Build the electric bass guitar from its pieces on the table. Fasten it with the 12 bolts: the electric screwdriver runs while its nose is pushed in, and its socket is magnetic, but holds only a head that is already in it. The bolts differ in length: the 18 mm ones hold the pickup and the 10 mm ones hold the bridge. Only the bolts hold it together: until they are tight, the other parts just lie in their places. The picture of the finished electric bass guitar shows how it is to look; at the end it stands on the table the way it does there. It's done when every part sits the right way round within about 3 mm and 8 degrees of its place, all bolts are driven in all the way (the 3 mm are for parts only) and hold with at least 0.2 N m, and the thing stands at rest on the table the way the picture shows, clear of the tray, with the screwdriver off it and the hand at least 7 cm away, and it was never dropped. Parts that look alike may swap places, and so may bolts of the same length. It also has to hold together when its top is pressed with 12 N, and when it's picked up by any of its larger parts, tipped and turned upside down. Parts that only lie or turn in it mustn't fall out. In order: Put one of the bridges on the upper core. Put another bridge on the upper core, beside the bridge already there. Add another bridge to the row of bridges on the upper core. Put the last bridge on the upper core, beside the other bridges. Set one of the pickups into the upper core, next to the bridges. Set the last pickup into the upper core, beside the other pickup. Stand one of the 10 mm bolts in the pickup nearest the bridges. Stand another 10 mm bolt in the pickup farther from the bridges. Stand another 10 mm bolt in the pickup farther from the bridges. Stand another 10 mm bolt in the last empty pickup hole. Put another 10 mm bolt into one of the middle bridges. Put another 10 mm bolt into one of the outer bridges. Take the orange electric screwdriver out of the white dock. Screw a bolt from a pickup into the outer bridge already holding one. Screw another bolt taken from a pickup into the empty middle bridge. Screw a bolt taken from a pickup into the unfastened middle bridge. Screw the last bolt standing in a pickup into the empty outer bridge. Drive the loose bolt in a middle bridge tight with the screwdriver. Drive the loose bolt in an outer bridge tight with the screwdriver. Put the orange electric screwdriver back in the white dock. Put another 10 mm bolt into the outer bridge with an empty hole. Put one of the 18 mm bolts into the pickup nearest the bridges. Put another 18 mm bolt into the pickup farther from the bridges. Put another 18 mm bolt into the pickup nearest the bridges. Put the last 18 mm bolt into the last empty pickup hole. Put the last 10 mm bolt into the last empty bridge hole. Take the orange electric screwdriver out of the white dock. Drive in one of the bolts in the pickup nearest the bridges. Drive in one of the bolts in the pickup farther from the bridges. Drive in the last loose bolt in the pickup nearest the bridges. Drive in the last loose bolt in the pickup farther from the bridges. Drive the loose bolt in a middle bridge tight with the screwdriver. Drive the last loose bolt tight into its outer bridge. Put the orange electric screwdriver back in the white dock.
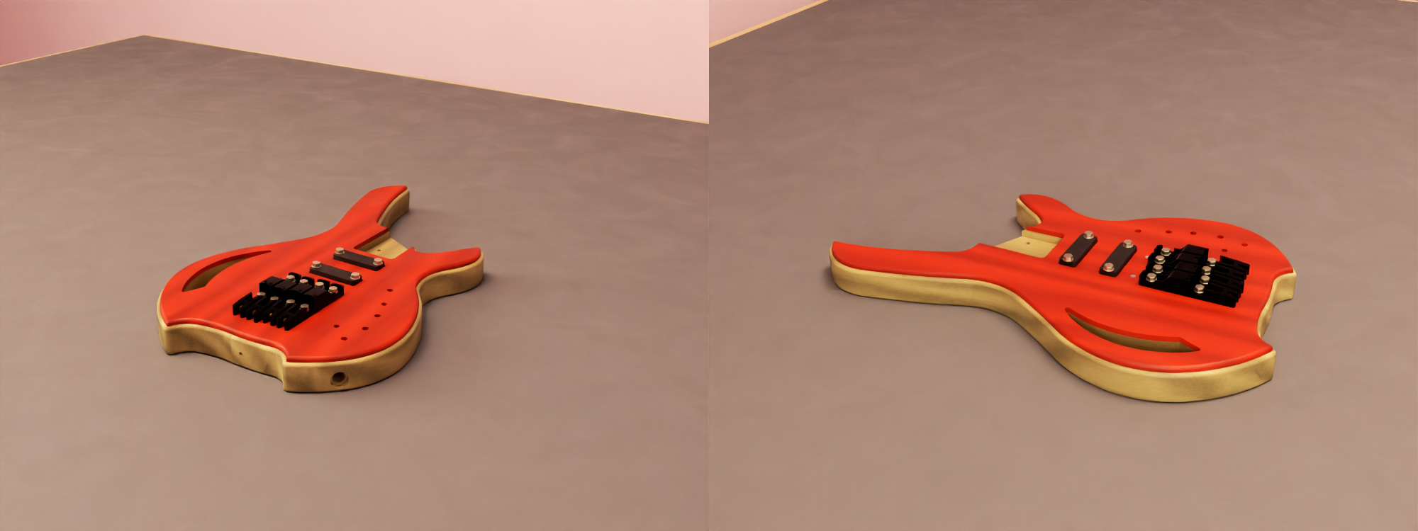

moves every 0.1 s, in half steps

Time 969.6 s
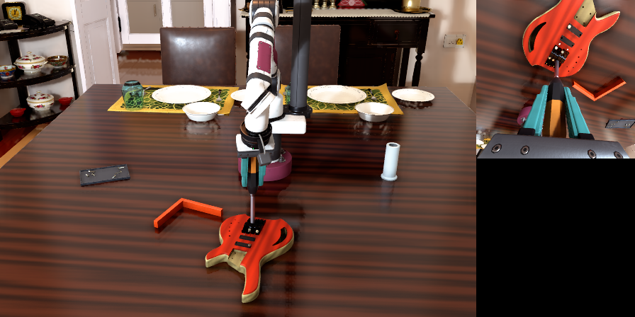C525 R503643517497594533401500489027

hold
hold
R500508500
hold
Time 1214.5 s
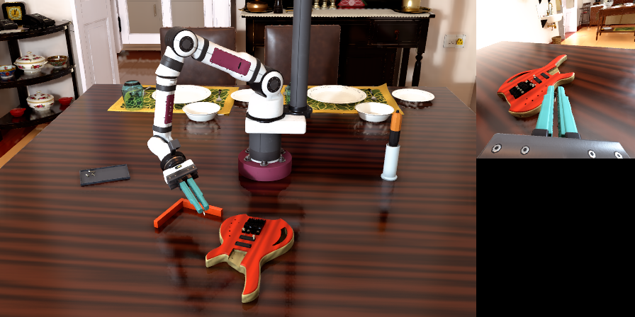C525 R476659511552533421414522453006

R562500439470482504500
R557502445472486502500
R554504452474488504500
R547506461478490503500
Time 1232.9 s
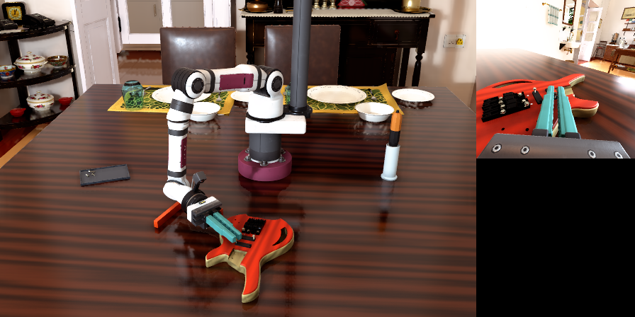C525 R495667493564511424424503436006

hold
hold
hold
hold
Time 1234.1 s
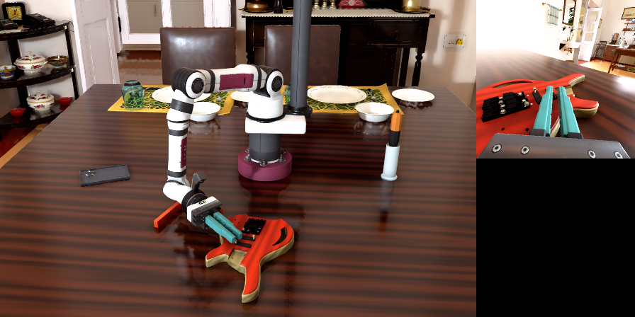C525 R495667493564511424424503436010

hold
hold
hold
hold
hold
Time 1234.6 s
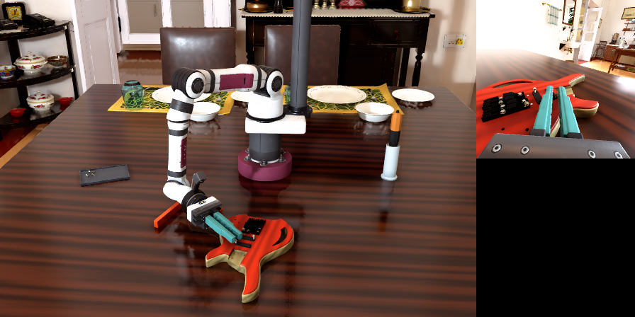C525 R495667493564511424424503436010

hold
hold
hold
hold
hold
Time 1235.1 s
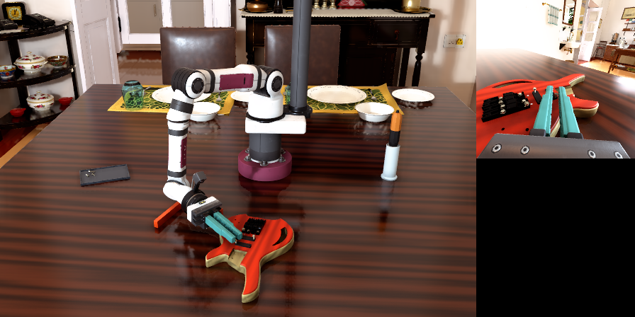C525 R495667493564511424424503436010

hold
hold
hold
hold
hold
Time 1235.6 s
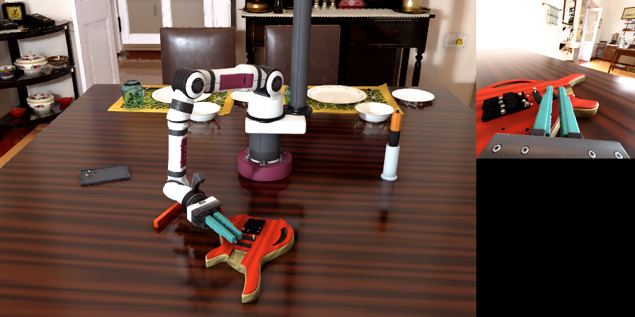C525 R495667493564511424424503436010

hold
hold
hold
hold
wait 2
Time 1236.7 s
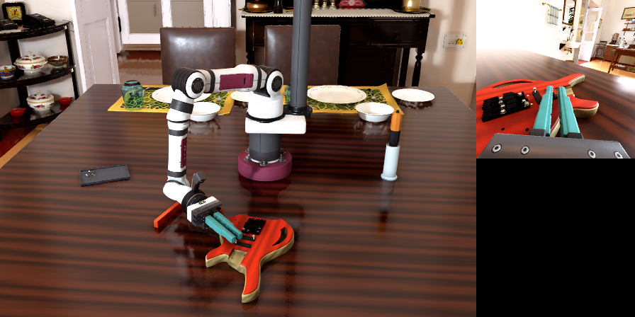C525 R495667493564511424424503436010

hold
hold
hold
hold
hold
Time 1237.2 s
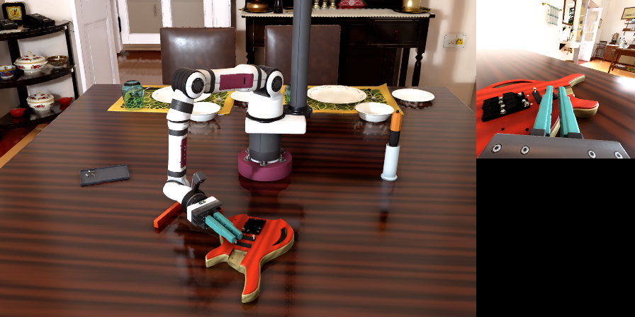C525 R495667493564511424424503436010

hold
hold
hold
hold
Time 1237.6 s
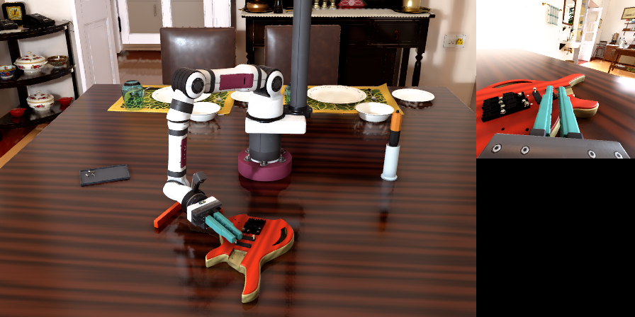C525 R495667493564511424424503436010

hold
hold
hold
hold
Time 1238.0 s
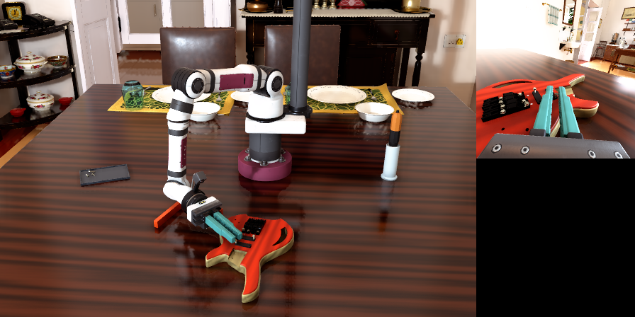C525 R495667493564511424424503436010

hold
hold
hold
hold
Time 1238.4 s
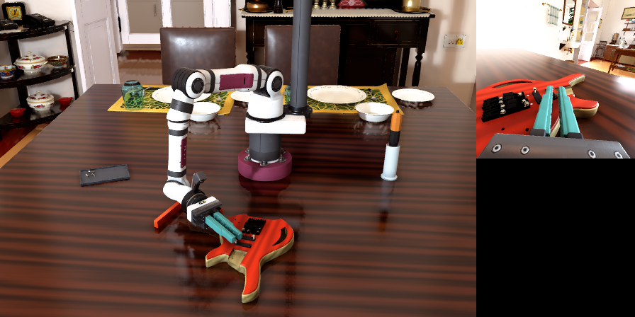C525 R495667493564511424424503436010

hold
hold
hold
hold
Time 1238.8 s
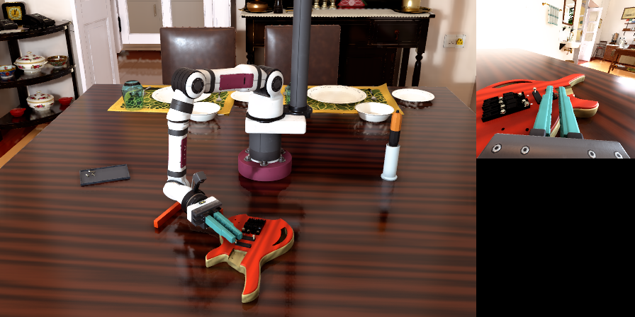C525 R495667493564511424424503436010

hold
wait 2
R500494500
R500486500
R493478507502500502500
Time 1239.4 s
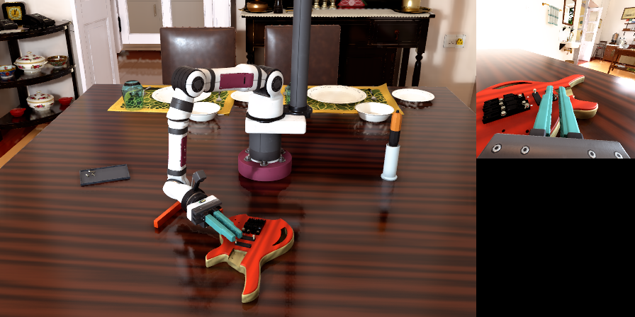C525 R495666493564512424424503436010

R478472515505498503500
R460472530509498507500
R442478545514498510500
R429486555518498512500
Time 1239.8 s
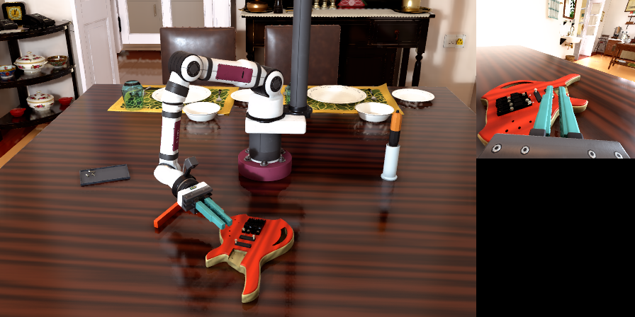C525 R489661498564518425424503435010

R420494560520498515500
R418498562523500517500
R416498564523500517500
R417500566523500517500
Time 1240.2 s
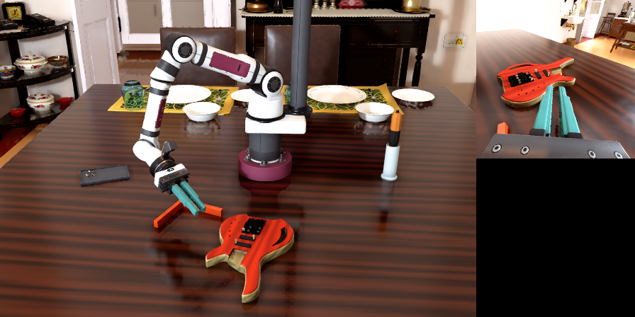C525 R472660511561535429423505436010

R415504569525500519500
R415508569525500519500
R413506567525500519500
R413506567525500519500
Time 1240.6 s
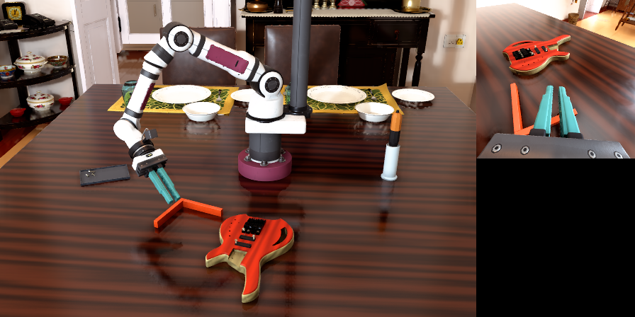C525 R452660527555555437422506437010

R413508567525502521500
R413510569525502521500
R413508571527502520500
R411508571527502520500
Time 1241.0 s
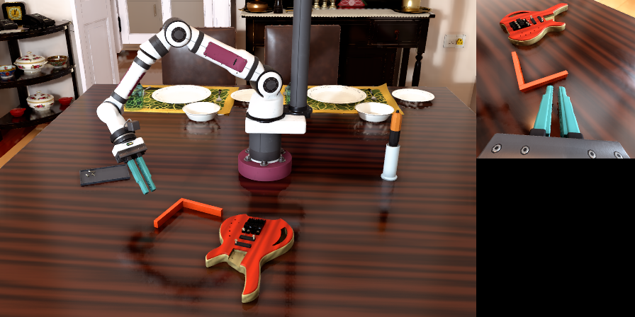C525 R434662542545572448421506439010

R413508573527504520500
R413508573525504523500
R413506573525504523500
R413506573527502522500
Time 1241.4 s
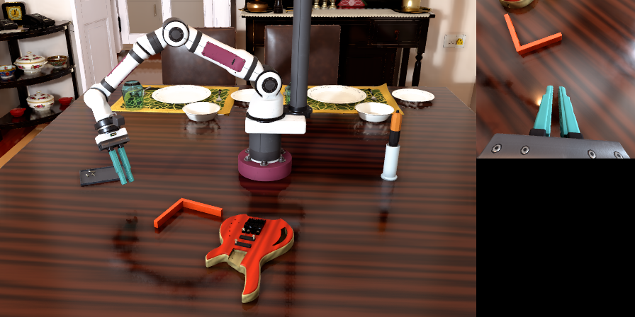C525 R416663557532586461418505442010

R414506575527502522500
R414508575527504522500
R412510575527504522500
R415512573527504522500
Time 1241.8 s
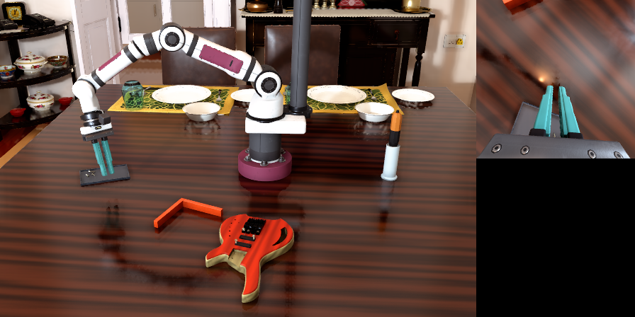C525 R398664573519596478417503445010

R421516568525504521500
R430520560523504519500
R441522551519502518500
R454526543516502514500
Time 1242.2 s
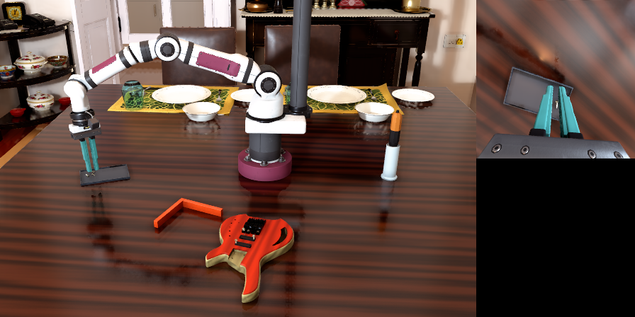C525 R384668586506600492415501447010

R466528533512500510500
R477526521509500507500
R487522510
R494516503
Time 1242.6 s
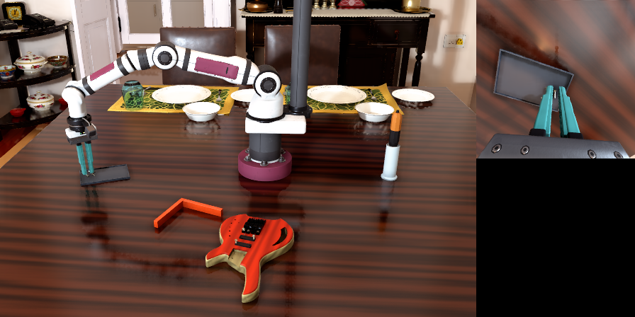C525 R379673591502600499415501448010

R498508502500500502500
hold
hold
hold
hold
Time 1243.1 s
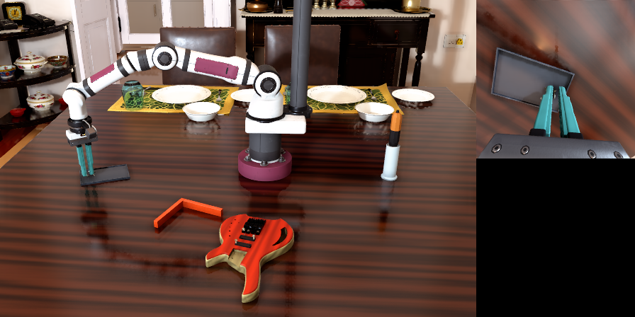C525 R378674592501600499415500448010

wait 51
R500500500500498500500
R500504500500492500500
R502508500500490502500
R502512500
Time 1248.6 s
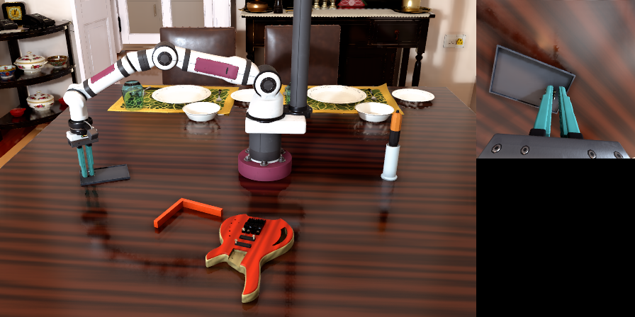C525 R379675592500600499417500444010

R500514498500498500500
R500512500
R500508500500500500497
hold
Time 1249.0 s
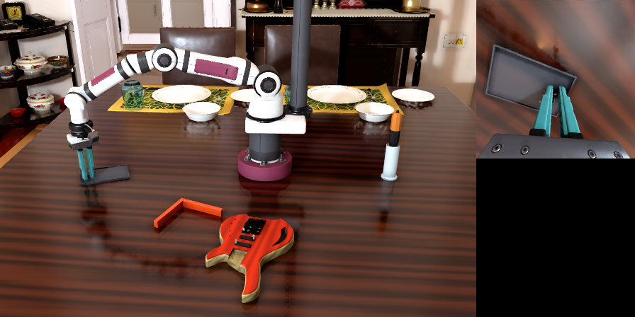C525 R379677592501600499417500444010

hold
hold
R500504500500500500497
hold
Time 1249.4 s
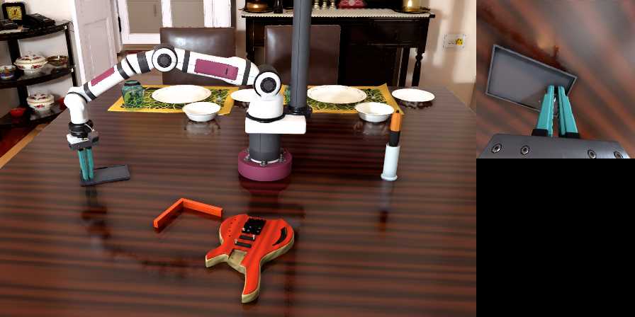C525 R379677592501600499417500444006

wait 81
R500498500
R500490500
R503478495500500498500
R514464488497498496500
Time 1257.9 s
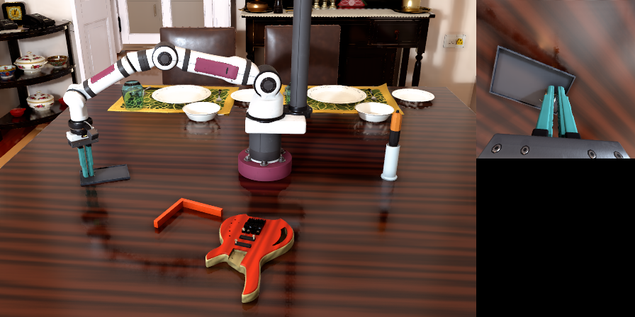C525 R379674591501600499417500444006

R531458473493496491500
R551460458488496486500
R567466444483494480500
R580474434480492477500
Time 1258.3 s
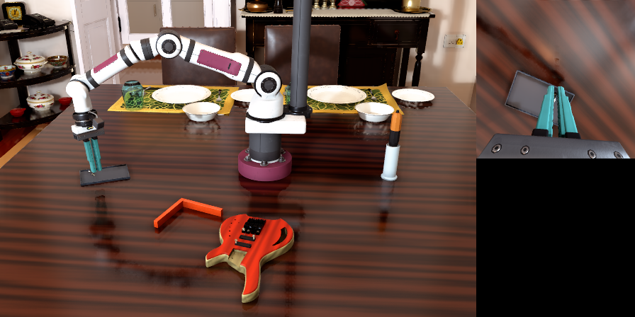C525 R390666581511599490420503440006

R587482431478490475500
R589486431478490473500
R591490430478492473500
R589492431478492473500
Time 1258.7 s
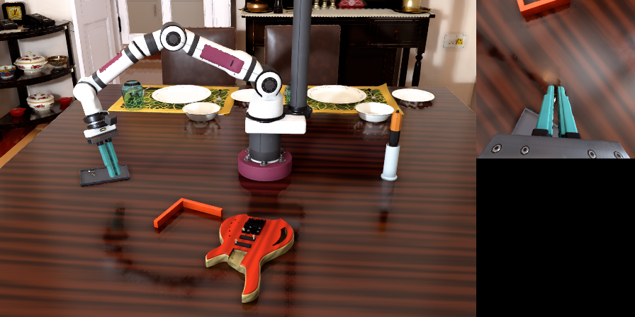C525 R409664567529593477425507435006

R589494431476490473500
R589494429476490473500
R589496429478492473500
R589496431478492473500
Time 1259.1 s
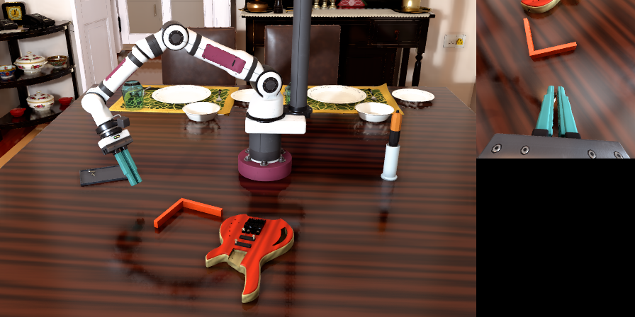C525 R425663554544583467430509429006

R589494431476490473500
R589494433476490475500
R591494432478492475500
R589494433478492475500
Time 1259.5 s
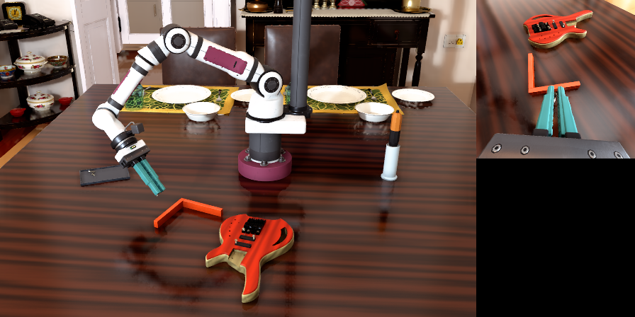C525 R444662540560568458436509423006

R589494433478492475500
R590494435478492475500
R590494435476494475500
R586492437477494477500
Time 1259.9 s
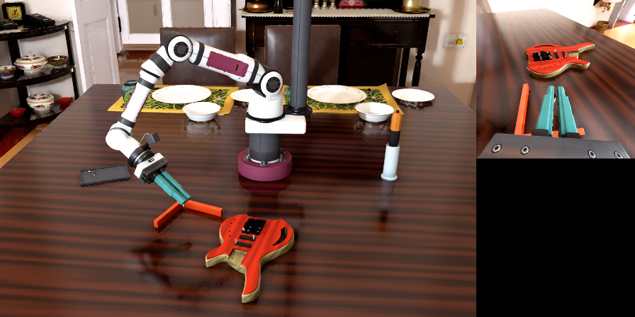C525 R465660524574548452443507418006

R588494439479494477500
R588494437479494477500
R584498440479494477500
R577498447481494480500
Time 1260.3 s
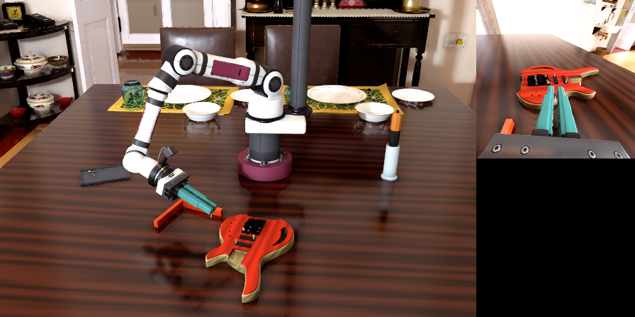C525 R482659511582528451448503415006

R570500454483496482500
R561502459486498484500
R552506466488498488500
R541508474491498491500
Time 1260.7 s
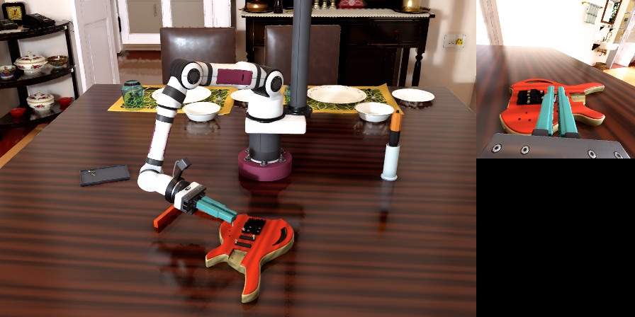C525 R494660504585517451450500413006

R530508482493500493500
R518508487495500495500
R509508495
R504504497
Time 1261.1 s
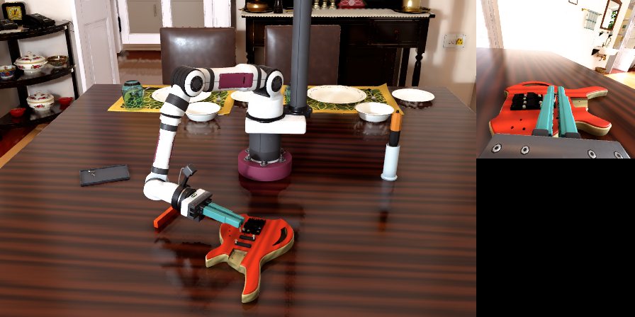C525 R498661501586512451451499413006

hold
hold
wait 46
R500504500498500500500
R500510500498500498500
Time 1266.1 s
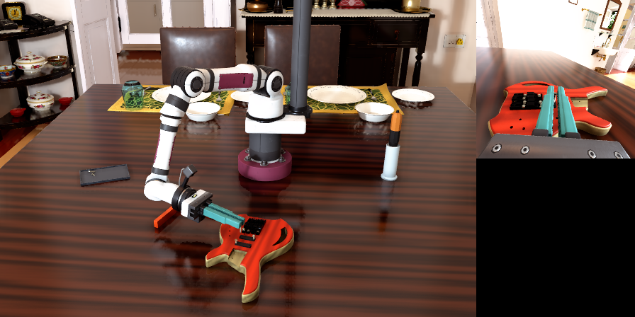C525 R498662501586511451451498413006

R500512500
R500510500
R500508500
R500506500
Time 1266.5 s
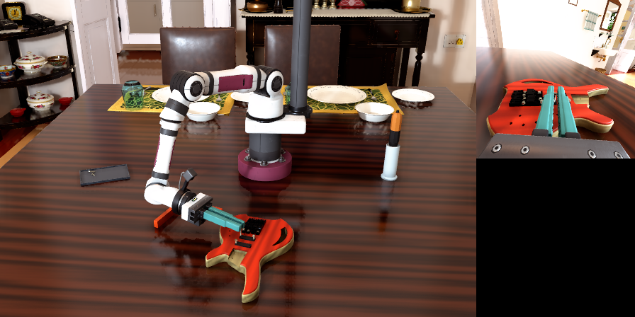C525 R498664501586511451451498413006

R500506500
R500506500
hold
hold
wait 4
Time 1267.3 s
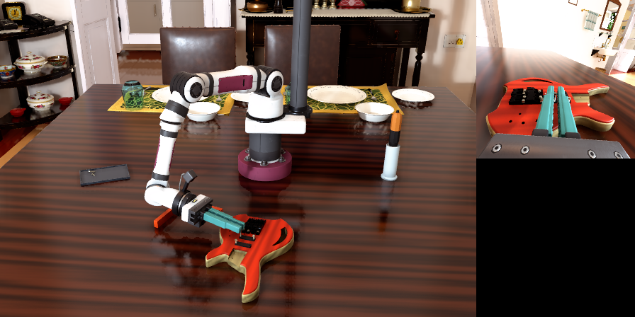C525 R498665501586511451451498413006

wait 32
R500502500
R500504500
R500508500
R500508500
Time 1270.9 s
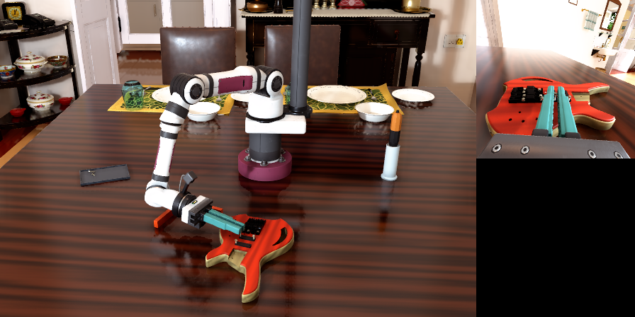C525 R498666501586511451451498413006

R500508500
hold
hold
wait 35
R500500500498500500504
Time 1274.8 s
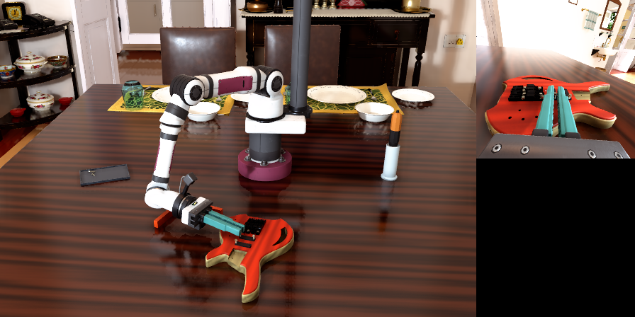C525 R498667501586511451451498413006

hold
hold
hold
hold
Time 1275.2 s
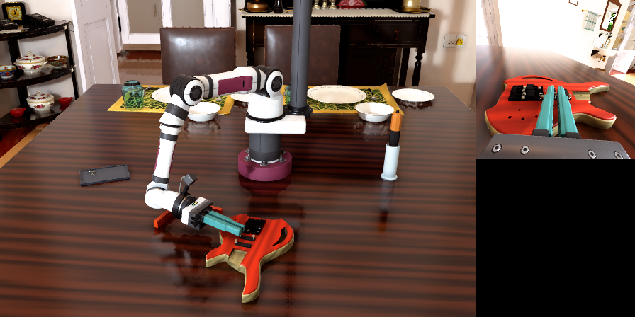C525 R498667501586510451451497413008

hold
hold
hold
hold
